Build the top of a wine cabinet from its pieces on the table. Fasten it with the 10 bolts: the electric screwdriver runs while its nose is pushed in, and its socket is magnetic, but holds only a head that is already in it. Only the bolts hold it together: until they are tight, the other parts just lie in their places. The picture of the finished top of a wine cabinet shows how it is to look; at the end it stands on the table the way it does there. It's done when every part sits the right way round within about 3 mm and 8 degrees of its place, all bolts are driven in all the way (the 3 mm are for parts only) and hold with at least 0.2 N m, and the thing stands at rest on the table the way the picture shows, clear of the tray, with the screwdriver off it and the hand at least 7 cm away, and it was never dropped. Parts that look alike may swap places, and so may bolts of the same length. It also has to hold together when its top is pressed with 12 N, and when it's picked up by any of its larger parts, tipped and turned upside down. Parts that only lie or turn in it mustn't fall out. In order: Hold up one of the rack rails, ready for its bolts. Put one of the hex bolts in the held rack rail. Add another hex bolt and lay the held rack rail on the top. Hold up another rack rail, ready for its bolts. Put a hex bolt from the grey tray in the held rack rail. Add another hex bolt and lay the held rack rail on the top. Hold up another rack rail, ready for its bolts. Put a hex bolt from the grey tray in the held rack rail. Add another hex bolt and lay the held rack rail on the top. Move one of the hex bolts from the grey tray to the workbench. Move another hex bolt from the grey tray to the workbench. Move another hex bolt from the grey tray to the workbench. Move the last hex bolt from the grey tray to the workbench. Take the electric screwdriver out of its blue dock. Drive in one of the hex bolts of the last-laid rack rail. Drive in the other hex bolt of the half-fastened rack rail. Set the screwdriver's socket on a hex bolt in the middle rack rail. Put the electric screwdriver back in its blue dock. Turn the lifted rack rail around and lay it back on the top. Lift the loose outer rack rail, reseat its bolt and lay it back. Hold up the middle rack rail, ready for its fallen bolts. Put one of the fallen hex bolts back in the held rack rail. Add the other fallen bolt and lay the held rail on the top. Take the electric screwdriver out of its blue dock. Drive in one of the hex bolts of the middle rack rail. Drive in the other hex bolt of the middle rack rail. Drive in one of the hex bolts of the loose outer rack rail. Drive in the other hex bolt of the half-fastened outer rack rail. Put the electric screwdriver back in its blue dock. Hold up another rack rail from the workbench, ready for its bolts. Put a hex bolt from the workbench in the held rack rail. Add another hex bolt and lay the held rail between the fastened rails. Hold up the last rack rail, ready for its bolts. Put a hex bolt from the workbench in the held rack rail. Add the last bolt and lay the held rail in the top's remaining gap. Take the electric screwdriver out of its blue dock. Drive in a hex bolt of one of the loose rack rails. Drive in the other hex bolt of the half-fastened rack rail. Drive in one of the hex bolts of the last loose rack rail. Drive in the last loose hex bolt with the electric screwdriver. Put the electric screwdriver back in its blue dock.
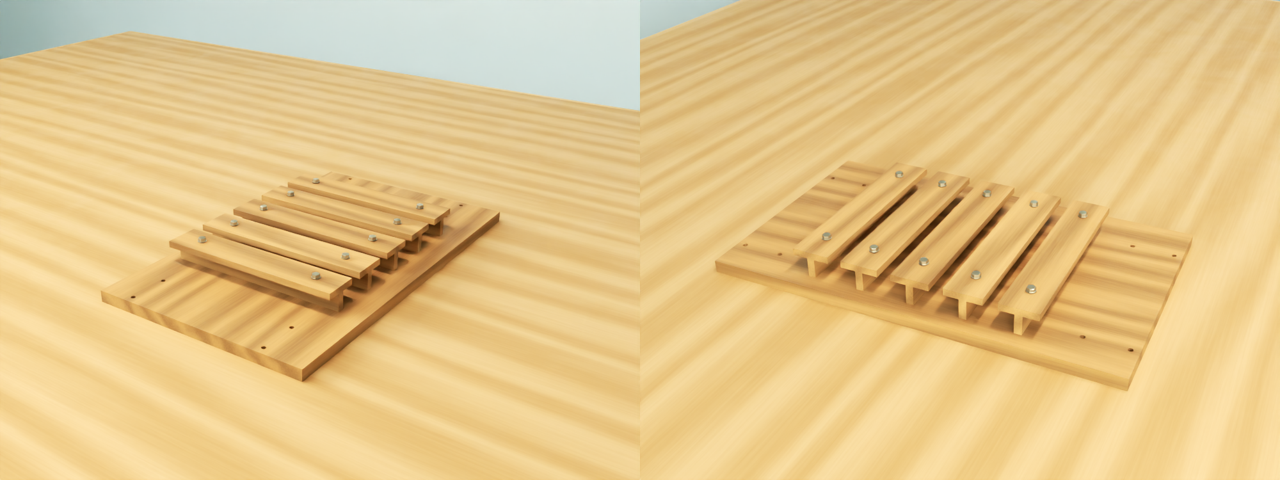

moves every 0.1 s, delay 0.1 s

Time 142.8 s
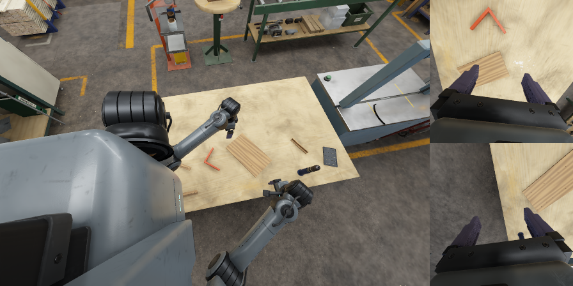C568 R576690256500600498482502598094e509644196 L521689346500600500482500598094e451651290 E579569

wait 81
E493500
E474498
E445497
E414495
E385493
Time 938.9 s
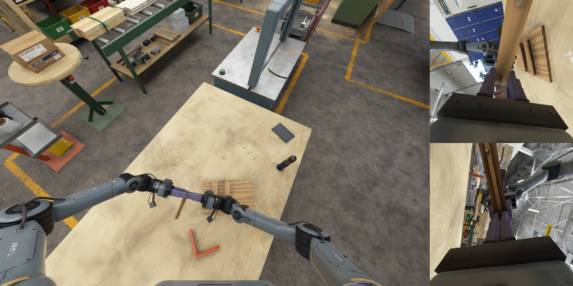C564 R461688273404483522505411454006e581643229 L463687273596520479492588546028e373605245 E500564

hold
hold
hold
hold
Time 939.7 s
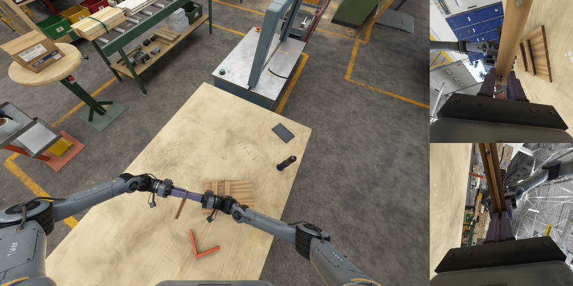C564 R461688273404483522505411454006e581643229 L463687273596520479492588546028e373605245 E500564

hold
hold
hold
hold
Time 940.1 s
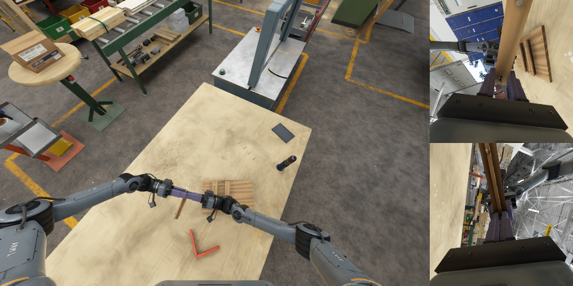C564 R461688273404483522505411454006e581643229 L463687273596520479492588546028e373605245 E500564

hold
hold
hold
hold
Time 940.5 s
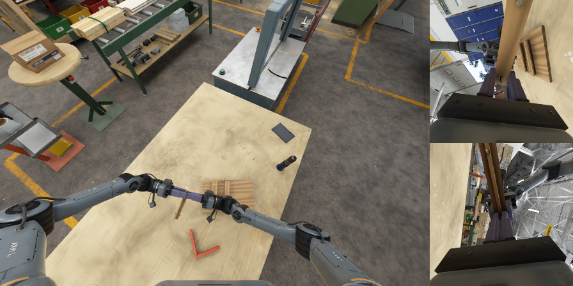C564 R461688273404483522505411454006e581643229 L463687273596520479492588546028e373605245 E500564

hold
hold
hold
hold
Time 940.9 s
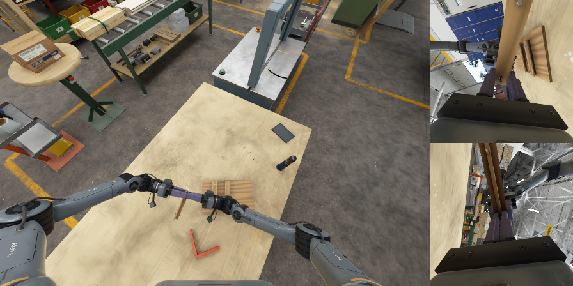C564 R461688273404483522505411454006e581643229 L463687273596520479492588546028e373605245 E500564

hold
hold
hold
hold
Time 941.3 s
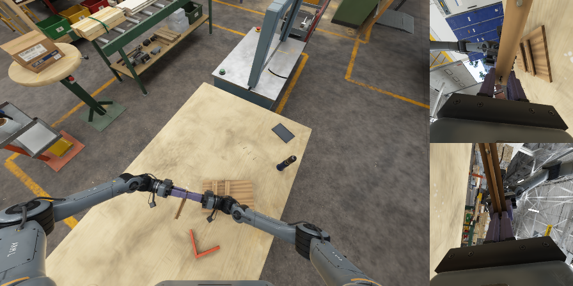C564 R461688273404483522505411454006e581643229 L463687273596520479492588546028e373605245 E500564

hold
hold
hold
hold
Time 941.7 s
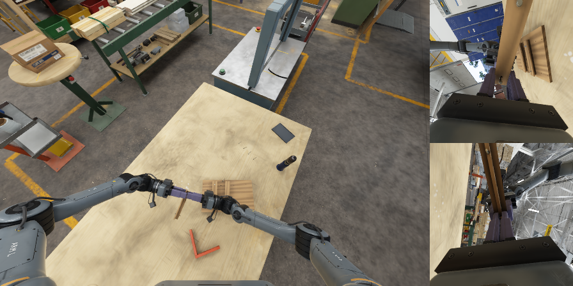C564 R461688273404483522505411454006e581643229 L463687273596520479492588546028e373605245 E500564

hold
hold
hold
hold
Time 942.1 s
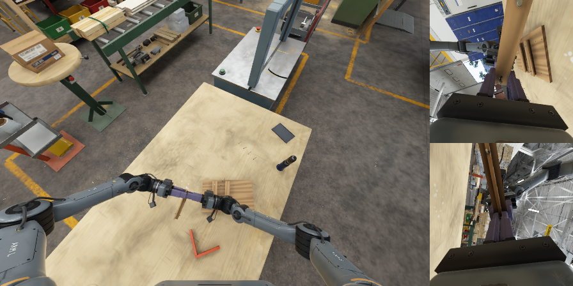C564 R461688273404483522505411454006e581643229 L463687273596520479492588546028e373605245 E500564

hold
hold
hold
hold
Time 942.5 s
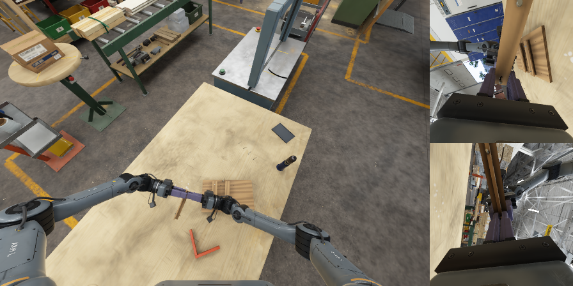C564 R461688273404483522505411454006e581643229 L463687273596520479492588546028e373605245 E500564

hold
hold
hold
hold
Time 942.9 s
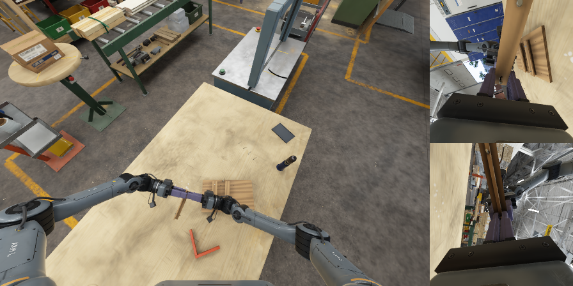C564 R461688273404483522505411454006e581643229 L463687273596520479492588546028e373605245 E500564

hold
R492496502500501501500
R492496502500503502500
R492496502500505503500
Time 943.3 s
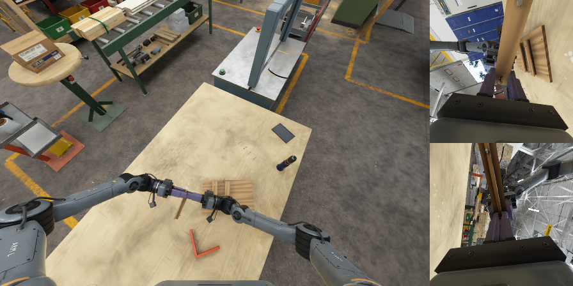C564 R461688273404482524505411454006e580644228 L463687273596520479492588546028e373605245 E500564

R492496501500505503500
R492496502500505503500
R493496502499505503500
hold
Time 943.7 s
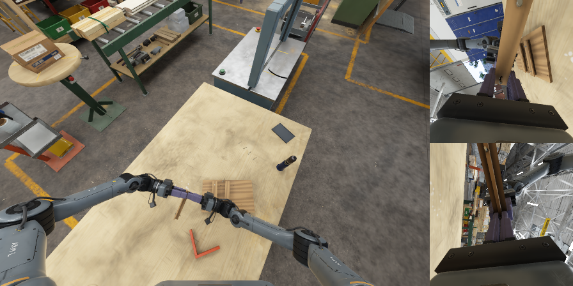C564 R462688273407479531505411455006e578646223 L463687273596520478492588546028e373605245 E500564

hold
hold
hold
hold
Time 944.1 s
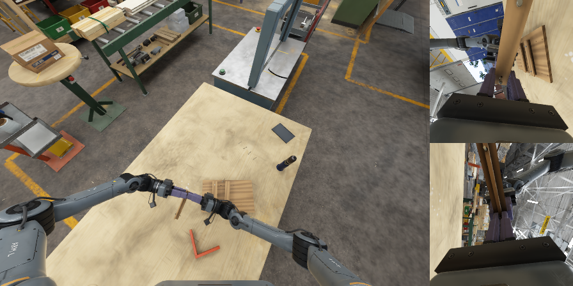C564 R462688273408479532505411455006e578646223 L463687273596520478492588546028e373605245 E500564

hold
hold
hold
hold
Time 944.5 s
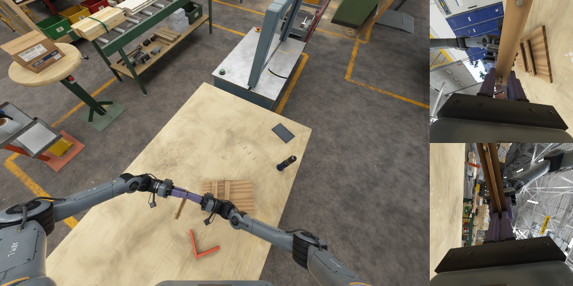C564 R462688273408479532505411455006e578646223 L463687273596520479492588546028e373605245 E500564

hold
hold
hold
hold
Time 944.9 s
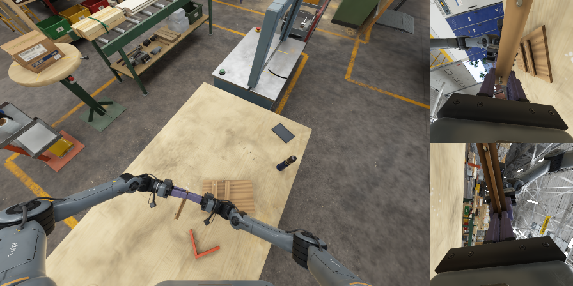C564 R462688273408479532505411455006e578646223 L463687273596520479492588546028e373605245 E500564

hold
hold
hold
hold
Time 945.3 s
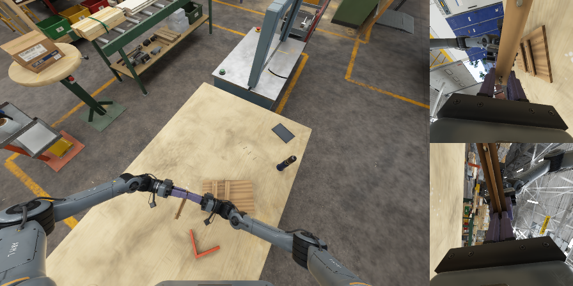C564 R462688273408479532505411455006e578646223 L463687273596520479492588546028e373605245 E500564

hold
hold
hold
hold
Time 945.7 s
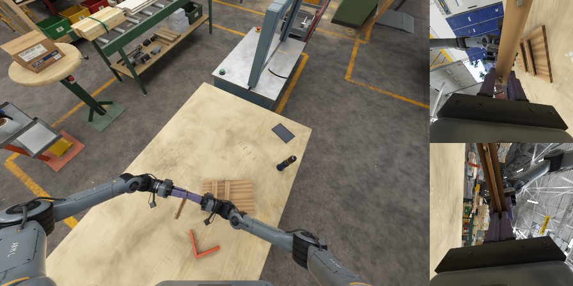C564 R462688273408479532505411455006e578646223 L463687273596520479492588546028e373605245 E500564

hold
hold
hold
hold
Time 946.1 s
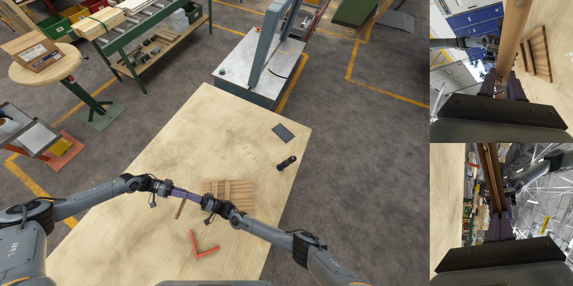C564 R462688273408479532505411455006e578646223 L463687273596520479492588546028e373605245 E500564

hold
hold
hold
hold
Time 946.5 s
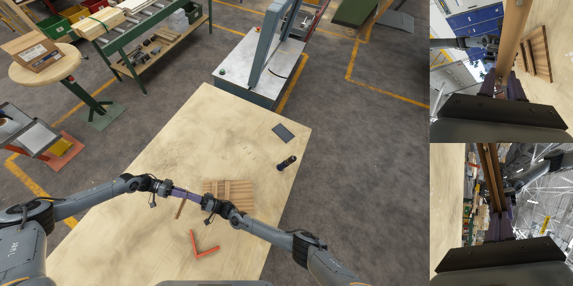C564 R462688273408479532505411455006e578646223 L463687273596520479492588546028e373605245 E500564

hold
hold
hold
hold
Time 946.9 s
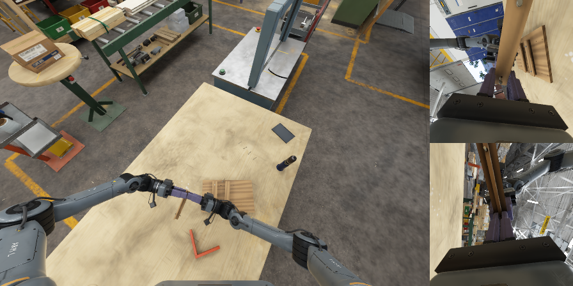C564 R462688273408479532505411455006e578646223 L463687273596520479492588546028e373605245 E500564

hold
hold
hold
hold
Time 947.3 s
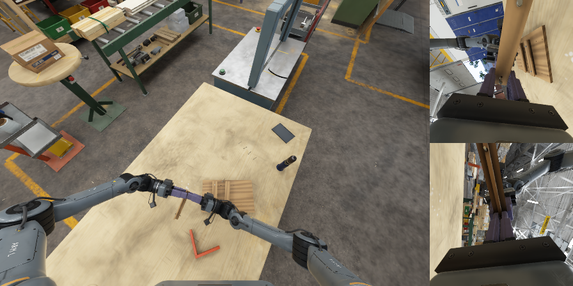C564 R462688273408479532505411455006e578646223 L463687273596520479492588546028e373605245 E500564

hold
hold
hold
hold
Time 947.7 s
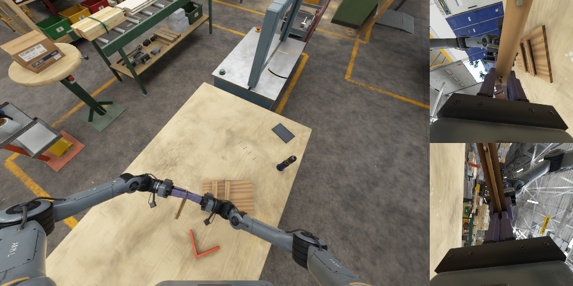C564 R462688273408479532505411455006e578646223 L463687273596520479492588546028e373605245 E500564

hold
hold
hold
hold
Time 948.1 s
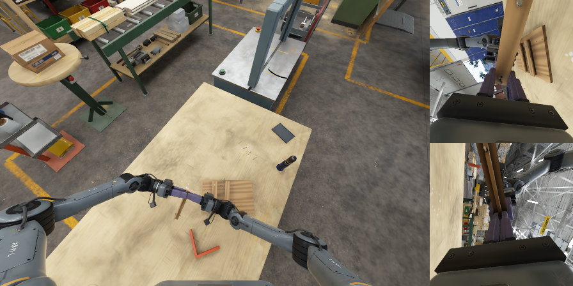C564 R462688273408479532505411455006e578646223 L463687273596520479492588546028e373605245 E500564

hold
hold
hold
hold
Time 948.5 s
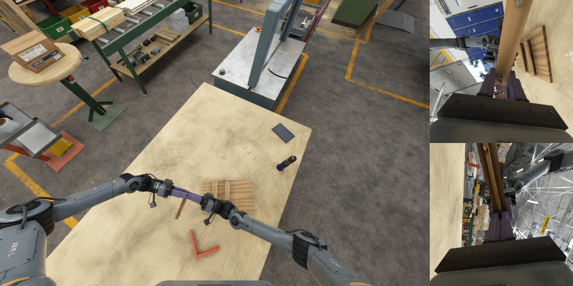C564 R462688273408479532505411455006e578646223 L463687273596520479492588546028e373605245 E500564

hold
hold
hold
hold
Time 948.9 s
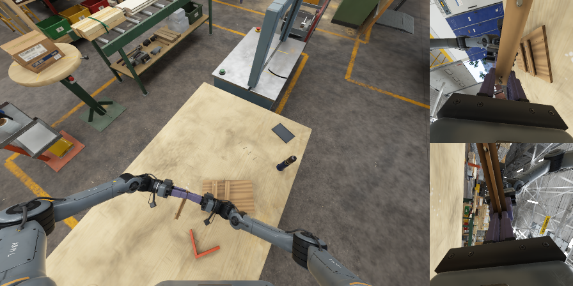C564 R462688273408479532505411455006e578646223 L463687273596520479492588546028e373605245 E500564

hold
hold
hold
hold
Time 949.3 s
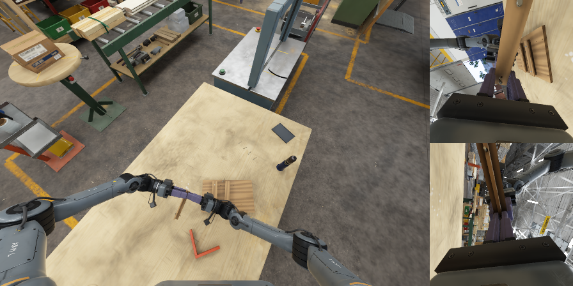C564 R462688273408479532505411455006e578646223 L463687273596520479492588546028e373605245 E500564

hold
hold
hold
hold
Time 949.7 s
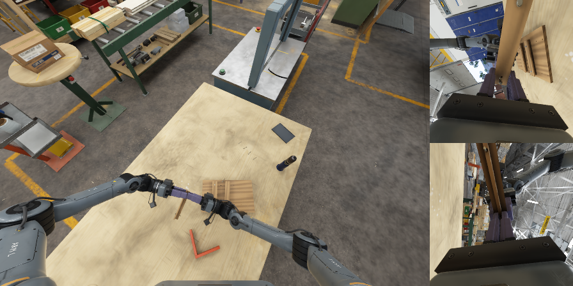C564 R462688273408479532505411455006e578646223 L463687273596520479492588546028e373605245 E500564

hold
hold
hold
hold
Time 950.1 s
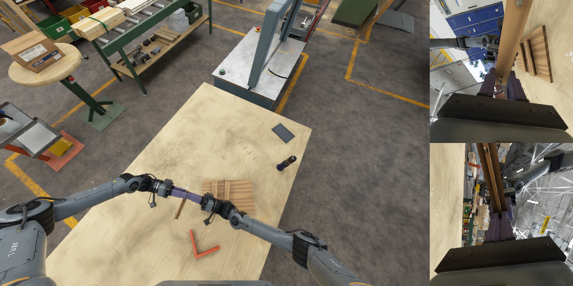C564 R462688273408479532505411455006e578646223 L463687273596520479492588546028e373605245 E500564

hold
hold
hold
hold
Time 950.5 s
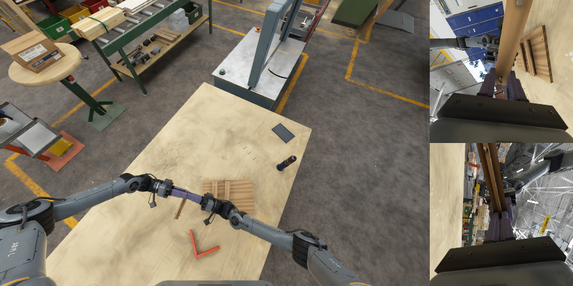C564 R462688273408479532505411455006e578646223 L463687273596520479492588546028e373605245 E500564

hold
hold
hold
hold
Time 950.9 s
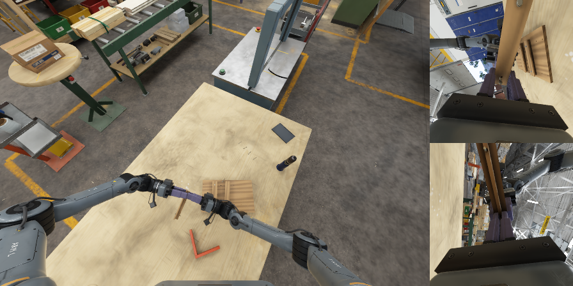C564 R462688273408479532505411455006e578646223 L463687273596520479492588546028e373605245 E500564

hold
hold
hold
hold
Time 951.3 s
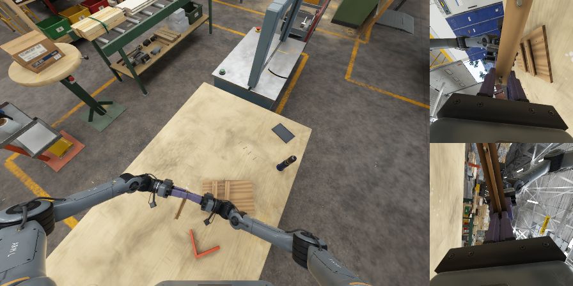C564 R462688273408479532505411455006e578646223 L463687273596520479492588546028e373606245 E500564

hold
hold
hold
hold
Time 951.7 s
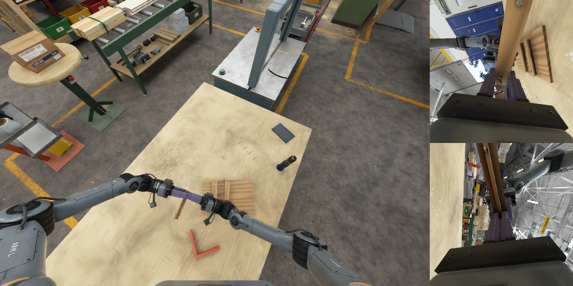C564 R462688273408479532505411455006e578646223 L463687273596520479492588546028e373606245 E500564

hold
hold
hold
hold
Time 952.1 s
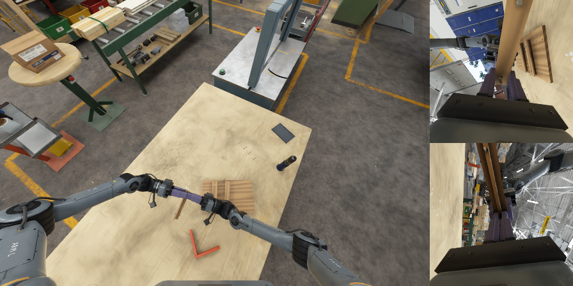C564 R462688273408479532505411455006e578646223 L463687273596520479492588546028e373606245 E500564

hold
hold
hold
hold
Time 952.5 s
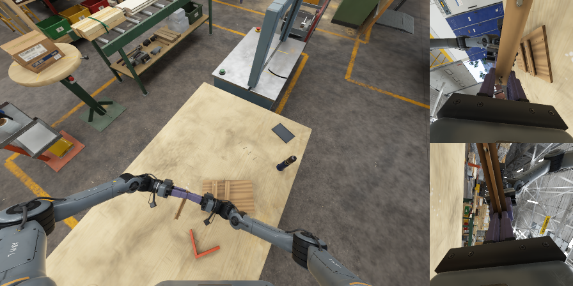C564 R462688273408479532505411455006e578646223 L463687273596520479492588546028e373605245 E500564

hold
hold
hold
hold
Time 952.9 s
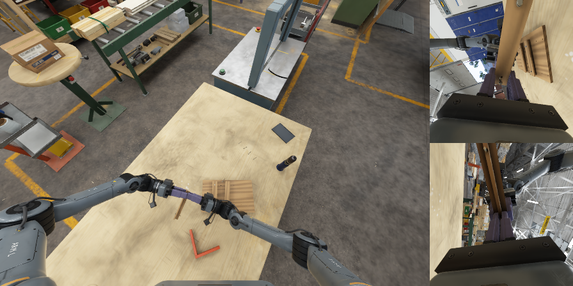C564 R462688273408479532505411455006e578646223 L463687273596520479492588546028e373606245 E500564

hold
hold
hold
hold
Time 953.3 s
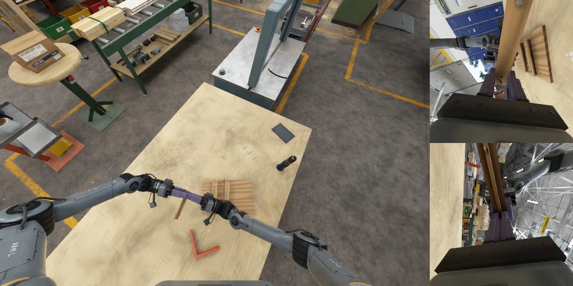C564 R462688273408479532505411455006e578646223 L463687273596520479492588546028e373606245 E500564

hold
hold
hold
hold
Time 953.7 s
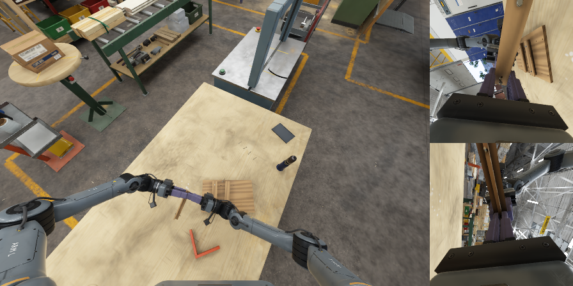C564 R462688273408479532505411455006e578646223 L463687273596520479492588546028e373606245 E500564

hold
hold
hold
hold
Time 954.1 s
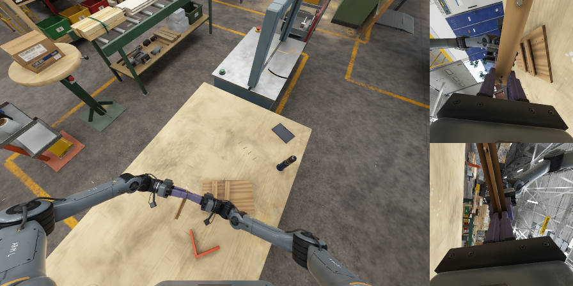C564 R462688273408479532505411455006e578646223 L463687273596520479492588546028e373606245 E500564

hold
hold
hold
hold
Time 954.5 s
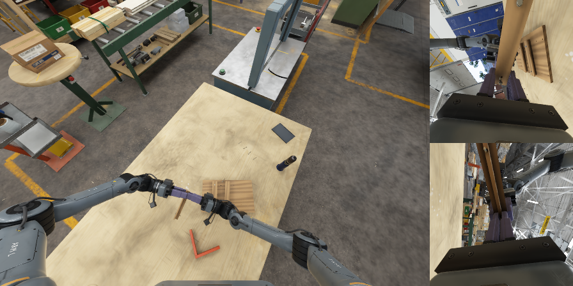C564 R462688273408479532505411455006e578646223 L463687273596520479492588546028e373606245 E500564

hold
hold
hold
hold
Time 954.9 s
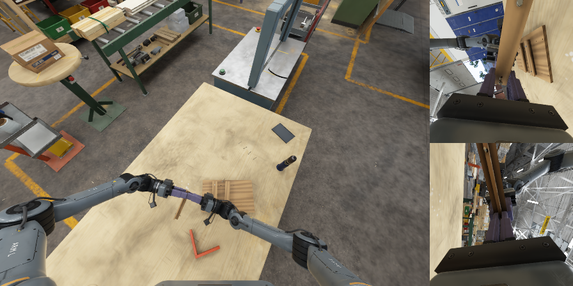C564 R462688273408479532505411455006e578646223 L463687273596520479492588546028e373606245 E500564

hold
hold
hold
hold
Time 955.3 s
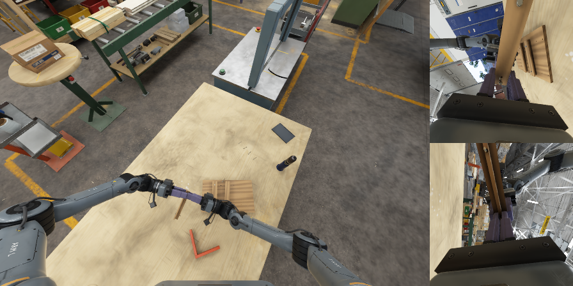C564 R461688273408479532505411455006e578646223 L463687273596520479492588546028e373606245 E500564

hold
hold
hold
hold
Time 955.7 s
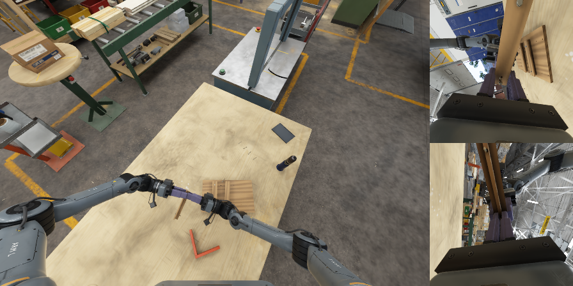C564 R461688273408479532505411455006e578646223 L464687273596520479492588546028e373606245 E500564

hold
hold
hold
hold
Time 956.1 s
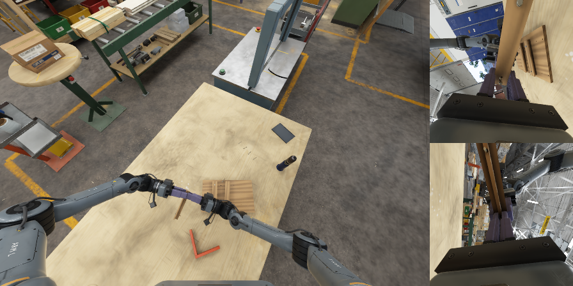C564 R461688273408479532505411455006e578646223 L464687273596520479492588546028e373606245 E500564

hold
hold
hold
hold
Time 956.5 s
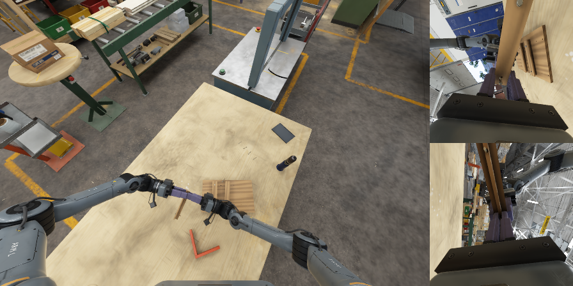C564 R461688273408479532505411455006e578646223 L464687273596520479492588546028e373606245 E500564

hold
hold
R492496503
hold
